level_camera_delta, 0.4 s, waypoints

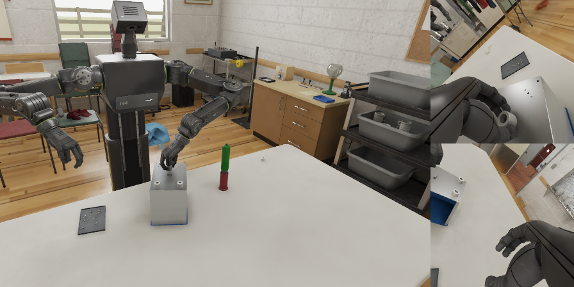R -436 474 781, 0 100 0, 92 0 -38, 36, tips 12 15 104, 20 64 106, 5 64 105, -8 34 55, -18 33 50. L -158 609 1007, 0 100 0, 80 0 59, 17, tips 13 -25 104, 20 -55 105, 5 -56 104, -8 -34 55, -18 -33 49. Base. Camera 791, 2 44 90, 100 -5 0

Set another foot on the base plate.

R500500500500500500501t500500500i500500500m500500500r500500500l500500500 L500500500500500500483t501488496i499508498m500508498r500500497l501500497 B500500500
